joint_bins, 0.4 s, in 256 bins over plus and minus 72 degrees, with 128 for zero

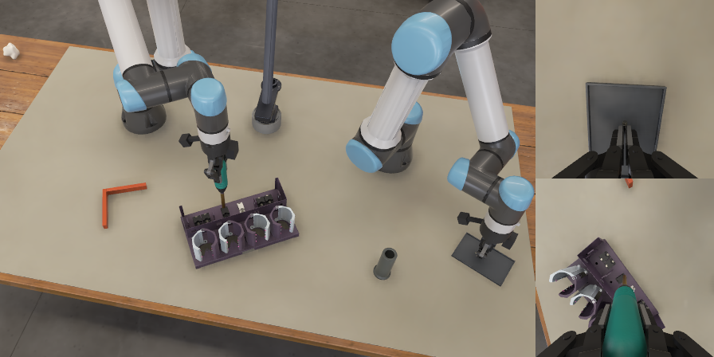R joints 33 0 111 111 89 -52, 379 -52 971, 0 2 -100, -100 9 0, 36. L joints -58 8 137 149 90 7, 382 692 790, 3 7 -100, -91 42 0, 2. Camera 1122 219 2011, -58 -11 -81, -19 98 0

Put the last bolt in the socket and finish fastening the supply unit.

128 129 129 130 128 128 79 128 128 128 128 128 128 0
